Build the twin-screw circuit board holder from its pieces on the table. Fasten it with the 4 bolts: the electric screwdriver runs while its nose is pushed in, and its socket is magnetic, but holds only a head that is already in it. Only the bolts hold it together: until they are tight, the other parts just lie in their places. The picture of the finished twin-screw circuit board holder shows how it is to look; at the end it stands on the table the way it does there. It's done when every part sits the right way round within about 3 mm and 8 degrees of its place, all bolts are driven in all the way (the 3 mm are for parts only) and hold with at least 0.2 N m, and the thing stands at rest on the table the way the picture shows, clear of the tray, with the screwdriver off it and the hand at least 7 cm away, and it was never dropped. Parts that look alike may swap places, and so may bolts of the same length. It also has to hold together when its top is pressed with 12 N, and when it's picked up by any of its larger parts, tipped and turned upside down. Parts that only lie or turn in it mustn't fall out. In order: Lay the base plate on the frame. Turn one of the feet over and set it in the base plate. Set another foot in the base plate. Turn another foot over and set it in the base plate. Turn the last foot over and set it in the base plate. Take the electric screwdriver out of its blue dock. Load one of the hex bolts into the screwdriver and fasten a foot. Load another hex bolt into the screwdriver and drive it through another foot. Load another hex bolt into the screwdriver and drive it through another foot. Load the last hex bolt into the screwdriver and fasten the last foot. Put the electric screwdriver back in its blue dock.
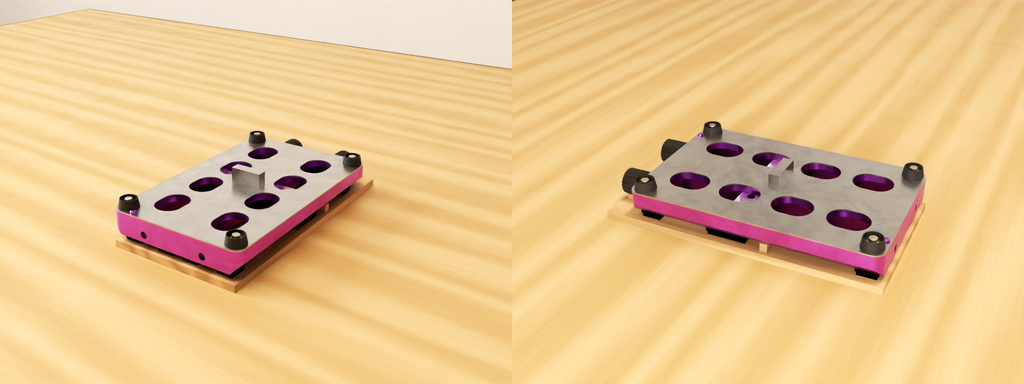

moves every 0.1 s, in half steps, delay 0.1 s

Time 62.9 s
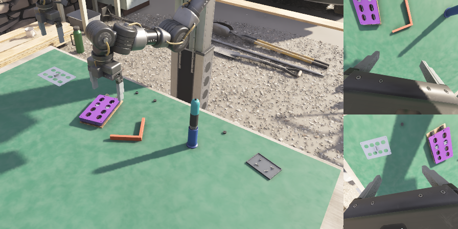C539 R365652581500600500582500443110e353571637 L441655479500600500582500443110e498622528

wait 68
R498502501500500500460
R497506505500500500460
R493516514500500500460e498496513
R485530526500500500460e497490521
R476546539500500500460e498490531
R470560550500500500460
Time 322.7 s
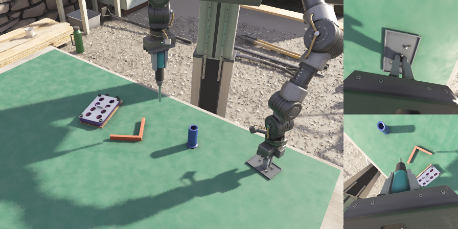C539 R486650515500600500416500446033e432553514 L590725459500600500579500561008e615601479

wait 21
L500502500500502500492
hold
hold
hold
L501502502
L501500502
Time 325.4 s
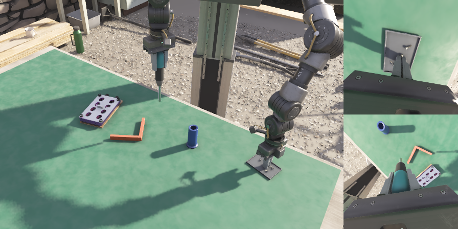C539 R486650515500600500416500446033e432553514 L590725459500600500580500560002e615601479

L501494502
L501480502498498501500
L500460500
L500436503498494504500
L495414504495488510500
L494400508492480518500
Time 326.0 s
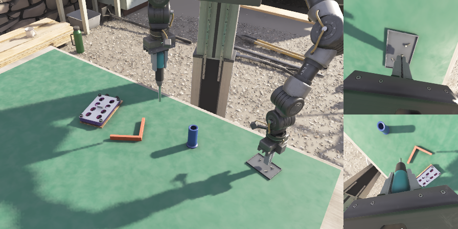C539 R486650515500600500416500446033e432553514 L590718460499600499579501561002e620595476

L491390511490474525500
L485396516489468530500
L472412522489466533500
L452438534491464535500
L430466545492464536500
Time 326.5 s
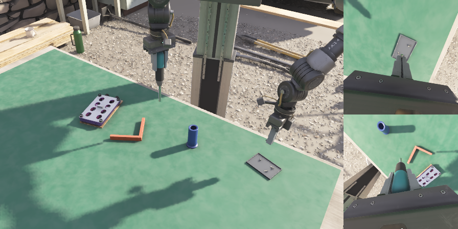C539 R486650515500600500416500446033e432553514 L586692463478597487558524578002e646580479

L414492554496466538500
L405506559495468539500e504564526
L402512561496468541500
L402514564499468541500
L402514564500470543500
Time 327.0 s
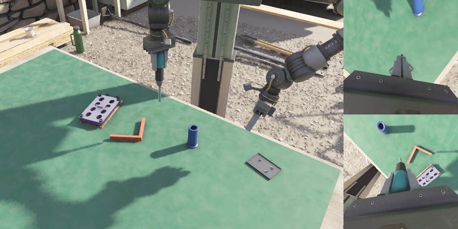C539 R486650515500600500416500446033e432553514 L566690475457587475528539588002e648591484

L399514564500472543500
L396514564501472544500
L396514564504474544500e451610559
L399514564505474546500
L402516564505476546500
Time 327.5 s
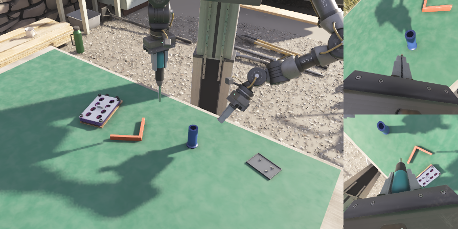C539 R486650515500600500416500446033e432553514 L542693490437569464492540591002e640615496

L403518566505478546500
L402518567507480547500
L402522567508482549500e414582593
L405524564510484547500
L405526562510488547500
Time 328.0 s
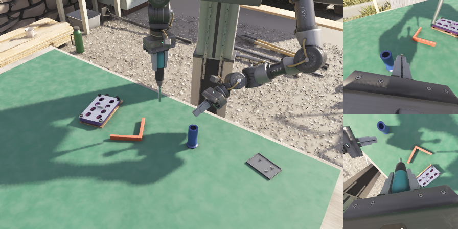C539 R486650515500600500416500446033e432553514 L519698505422544455463525589002e624638516

L408524559510490545500
L412520545509492537500
L417514527508494527500
L427510505504496517500
L440506486
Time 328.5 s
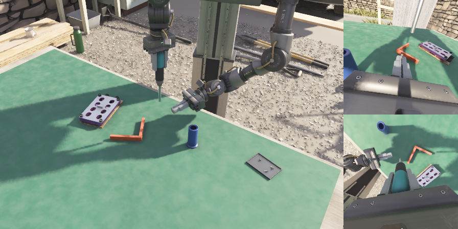C539 R486650515500600500416500446033e432553514 L495703517415519451450502587002e597649541

L456502480501500502500
L471500482
L485500492
L495500497
hold
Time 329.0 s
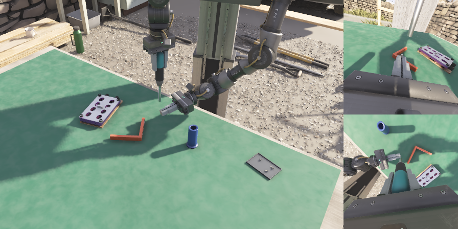C539 R486650515500600500416500446033e432553514 L486704514415518450450500586002e590649541

hold
hold
hold
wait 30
R500502500
R502510499
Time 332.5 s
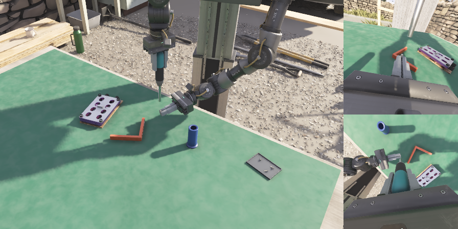C539 R486650515500600500416500446033e432553514 L486704514415518451450500586002e590649541

R504522499
R504534499
R504538499
R503536497e509528495
R502528499 Le497500497
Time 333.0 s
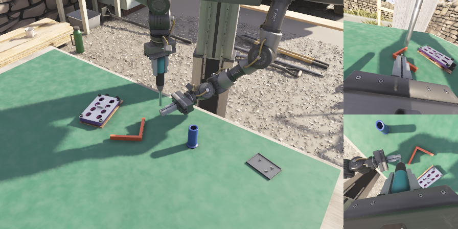C539 R486656514500600500416500446033e433559513 L486704514415518451450500586002e590649541

R502520499
R502508499 L500494500
L500502503500500500500
R499498498
R499498496
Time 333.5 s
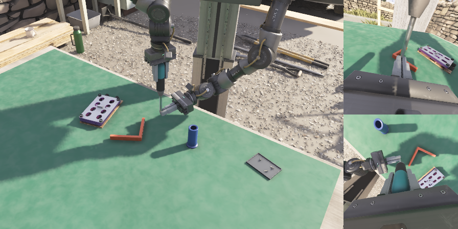C539 R486661514500600500416500446033e434562513 L486703514415518451450500586002e589648541

R503498497
R508498501 L501500502
R508498506
R498498510
R490498504
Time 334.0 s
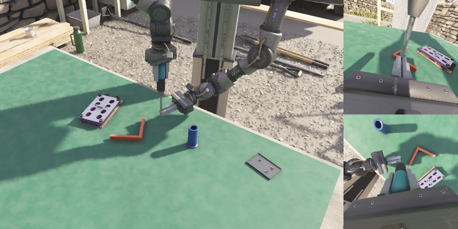C539 R487661514500600500416500446033e434562513 L486704514415518451450500586002e589649541

R491500492
R499500490
R511498498
R511498506
R501498510
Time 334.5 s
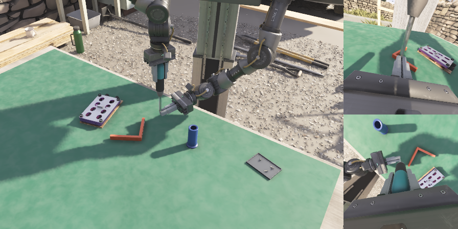C539 R486661513500600500416500446033e434562513 L486704514415518451450500586002e589648541

R491500505
R490500495
R499500493
R509500498
R510500505
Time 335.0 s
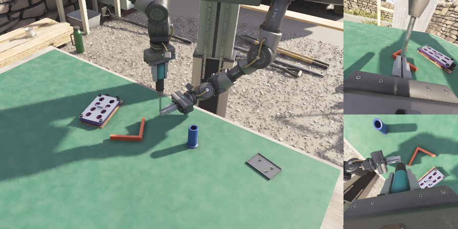C539 R486661514500600500416500446033e434562513 L486704514415518451450500586002e589648541

R501500510
R494500505
R492502497
R499502493
R507500496
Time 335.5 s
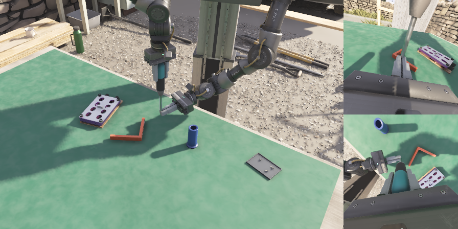C539 R486661514500600500416500446033e433563513 L486704514415518451450500586002e589648541

R508500503
R502500506
R497500505499484498500
R498500501500464500500
R500500497501448502500
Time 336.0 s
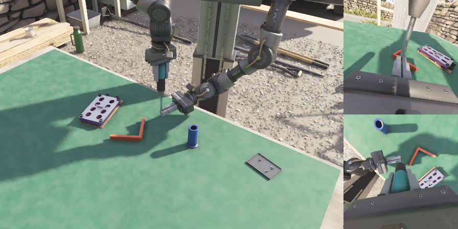C539 R487661514500600499420499440033e434563513 L486704514415518451450500587002e589648541

R503500497501444502500
R504500499500442500500e502494499
R503500500499442498500
R500498500502444499500
R498498501502444499500
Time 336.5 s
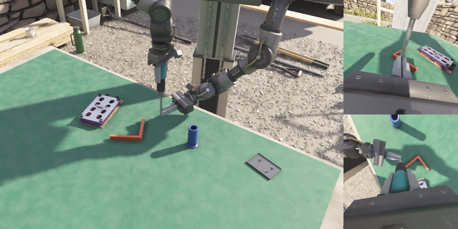C539 R487662514499600500456499410033e435562512 L487704514415517451450500586001e589648541

R500498500499442498500
R503498500499442498500
R503496500500444500500e503490497
R503496500500444500500
R500498500499444498500
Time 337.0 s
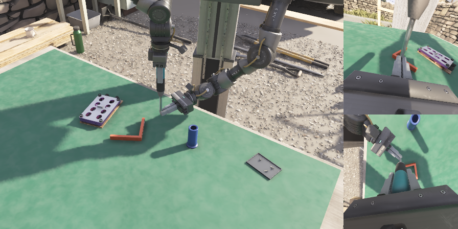C539 R487662514499600500498500400033e435561512 L486703514415517450450500586001e589648541

R500498500500444497500
R500498500502444499500
R501498502500442500500e507490496
R503498500499442498500 Le500500500
R503496500499444498500
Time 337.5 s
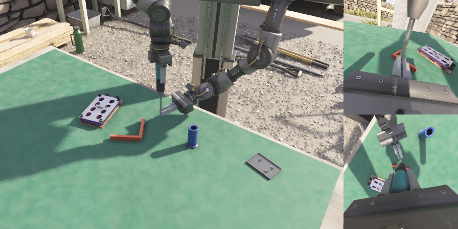C539 R486662514500600500545500410033e436560512 L486704514415518450450500586001e590649541

R502496499500460500500
R500502500500480500500
hold
hold
hold
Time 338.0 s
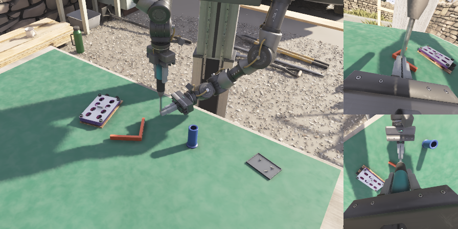C539 R487662514500600500568500427033e436559511 L486704514415518450450500586001e589649541

hold
hold
hold
hold
hold
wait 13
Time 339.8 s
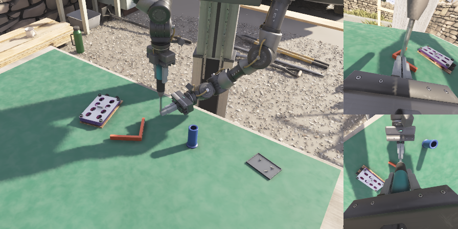C539 R487662514500600500568500427033e436559511 L486704514415517450450500586001e589649541

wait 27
L500500500500500500514
L500500500500500500508
hold
hold
L501500502
L505500503
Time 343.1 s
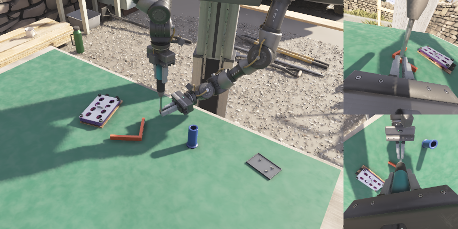C539 R487662514500600500568500427033e436559511 L486704514415518450450500586008e589649541

R500494500 L512500508
R500492500 L527498516
R498490501 L545498524
R495488504 L566500530503500500500
R487486503500504500500 L580498528509498498500
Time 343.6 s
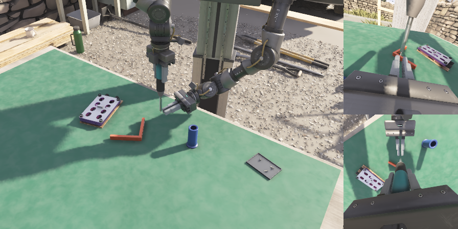C539 R486661514500600500568500427033e436558512 L491703516415518451450500586008e594649541

R469484504500512500500 L589496510520496496500
R444484506500520500500 L591494489532494494500
R420482509500526500500 L591494461545490490500
R406484511500530500500 L590492442553486488500e603456421
R396484511500534500500 L590490432558482487500
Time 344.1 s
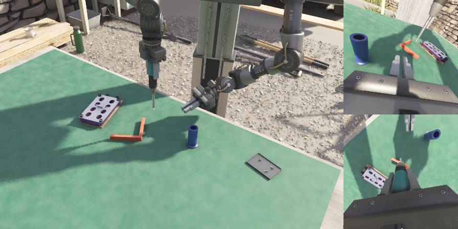C539 R477658515500600500559500419033e426555518 L512703517418532452446485583008e618647533

R394486513500536500500 L591492428556478485500
R394492513501536502500 L594496428556476485500
R396500514501536502500e423510591 L594500431555474484500
R393504514500536500500 L595506430554470482500
R390508514498536501500 L595510430551468479500
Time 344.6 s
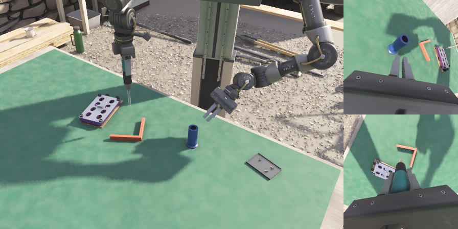C539 R451656518500600500533500406033e404554538 L535701500432562461429458557008e640632515

R391510512498534501500 L595514430548466479500
R394512513500534500500 L597512431547464478500e526438445
R397516513500536500500 L600514432546460476500
R396520511500536503500e471522570 L600516432544458475500
R396526511500536503500 L600520432542456472500
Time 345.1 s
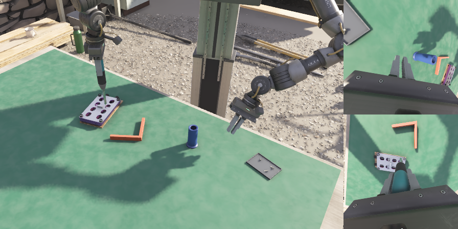C539 R425659521500600500503500400033e392557560 L558704483455585473411458515008e649617503

R400528510500534500500 L597522434537456470500
R412528508500532500500 L597526434535454470500
R427524508498526501500 L595530436532454470500
R451516505498518501500 L585528442528458471500
R471508504500512500500 L573524450522464473500
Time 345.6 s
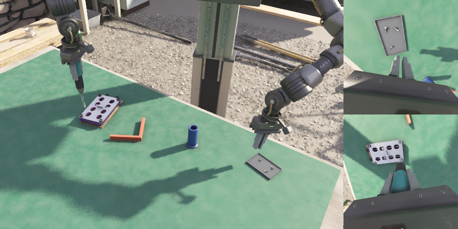C539 R402666524500600500476500403033e388562571 L582709467484598490406482470008e644611494

R487502501 L550518467516474478500
L530512479509484486500
L513508491505492493500
L506504498
hold
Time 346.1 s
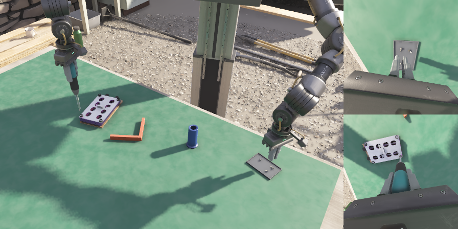C539 R398668524500600500470500404033e388562572 L594713459500600500413500450008e635610489

hold
hold
hold
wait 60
R501500502
R500504500
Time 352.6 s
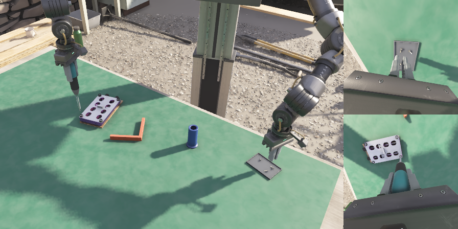C539 R398668524500600500471500404033e388562572 L594713459501600500413501450008e635611489

R500512500
R499522498
R497526500
R498524501
R500516500
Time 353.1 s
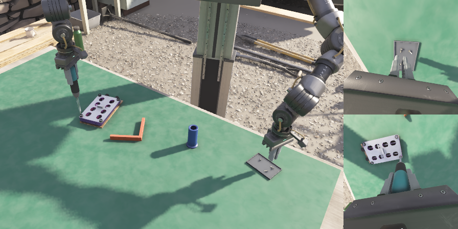C539 R398672524500600500471500404033e388565571 L594713459501600500413501450008e635611489

R501510502
R500504500
R501502502
R501502502
hold
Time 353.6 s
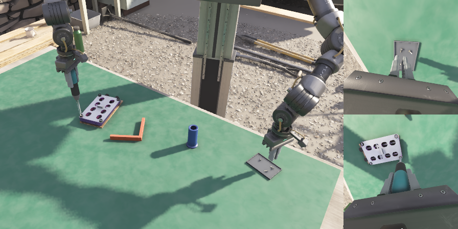C539 R398675524500600500471500404033e389566570 L594713459501600500413501450008e635610489

R500504500500500500500
hold
R500502500
hold
R500500500
R500496500
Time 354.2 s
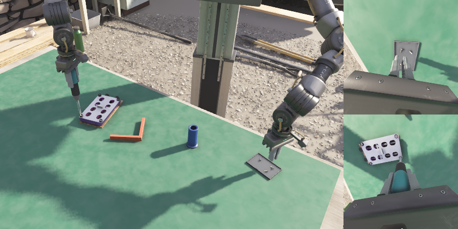C539 R398675524500600500471500404033e389566570 L594713459501600500413501450008e635611489

R501494502
hold
R500496500
R502502499
hold
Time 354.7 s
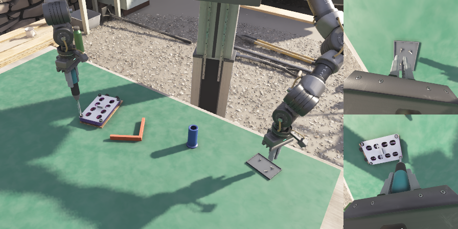C539 R398675524500600500470500404033e389566570 L594713459501600500413501450008e635611489

hold
R500502500
hold
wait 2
R500500500
R500496500
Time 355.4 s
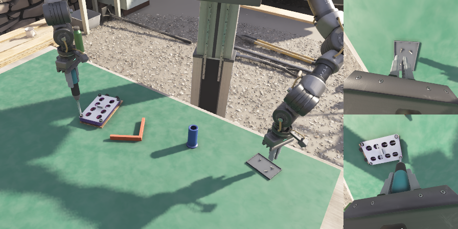C539 R398675524500600500471500404033e389566570 L594713459501600500413501450008e635610489

R498494501
hold
R500496500
R503500500
hold
